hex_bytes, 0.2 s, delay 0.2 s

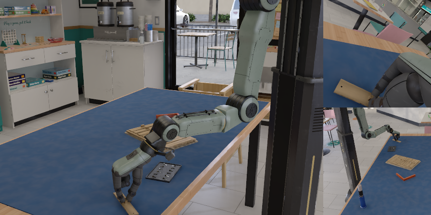R -121 614 1053, -9 99 -5, -95 -10 -28, 0, tips 19 46 149, 22 67 150, 8 54 76, -13 52 67. Base. Camera 637, 0 28 96, 100 1 0

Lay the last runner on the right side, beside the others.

7A57F37918017F9839FF3800800800800800800800800800800800800800800800
